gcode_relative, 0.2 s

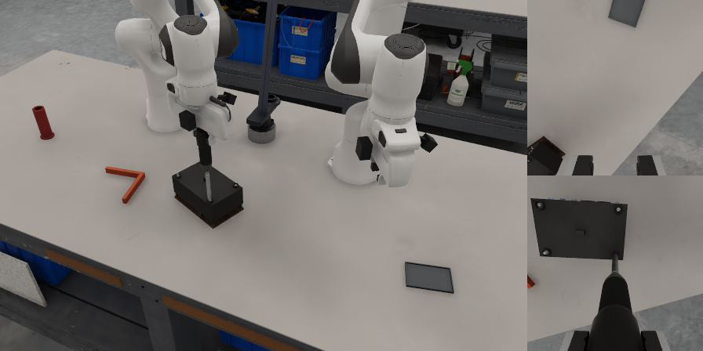R 462 49 1057, -1 2 -100, 32 95 2, 37. L 469 479 1090, 0 0 -100, 86 51 0, 32. Camera 1274 567 1697, -71 -31 -63, -41 91 1

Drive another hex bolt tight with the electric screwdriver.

T1 G91 G1 X0.2 Y0.5 Z-0.2 A-0.2 B-0.2 C7.9 S1.0
